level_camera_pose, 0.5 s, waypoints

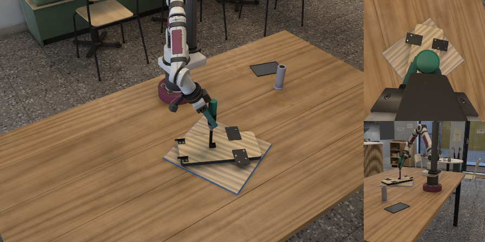R 106 886 1028, 48 87 11, 23 0 -97, 30. Camera 1045, 0 65 76, 100 0 0
R526721507548587511523500403030

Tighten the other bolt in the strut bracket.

R526721507548587511523500403000
